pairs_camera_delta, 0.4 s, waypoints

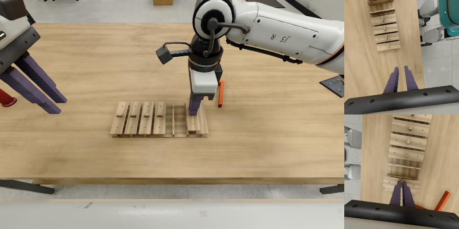R 65 -14 440, 0 58 81, 0 -81 58, 7. L -270 -25 324, 0 58 82, 0 82 -58, 21. Base. Camera 418, 0 -58 -82

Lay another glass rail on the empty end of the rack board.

R: position x=-14 y=+9 z=+16 grip=-7 | L: position x=-1 y=+0 z=+0 rotation rx=-0.1 ry=+0.0 rz=+0.5 | base forward=+1 left=+0 turn_left=+0.0
